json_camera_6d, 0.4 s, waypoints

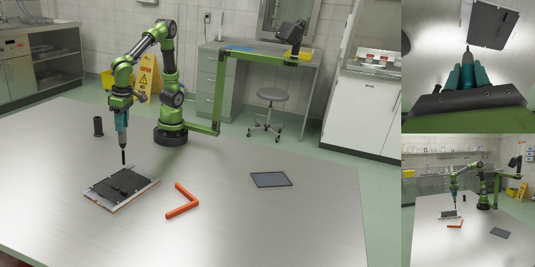R -291 -29 1127, -12 88 46, -22 43 -88, 31. Camera 703, 7 -89 -44
{"arm": {"position": [-0.291, -0.029, 1.127], "rotation": [0.969, 0.204, -0.140, -0.216, 0.426, -0.879], "gripper": 0.031}}

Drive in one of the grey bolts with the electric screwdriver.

{"arm": {"position": [-0.281, -0.020, 1.130], "rotation": [0.969, 0.204, -0.139, -0.216, 0.426, -0.879], "gripper": 0.000}}
